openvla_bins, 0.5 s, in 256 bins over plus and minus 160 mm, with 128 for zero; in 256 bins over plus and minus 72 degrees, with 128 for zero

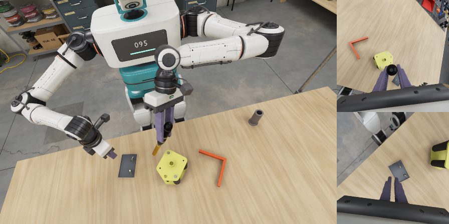R -250 189 713, 11 54 83, 78 47 -41, 11. L -15 80 555, -4 88 48, -66 33 -67, 29. Base. Camera 799, -11 -55 -83

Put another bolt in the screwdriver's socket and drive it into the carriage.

157 165 135 121 97 80 22 128 128 128 128 128 128 39 128 128 128
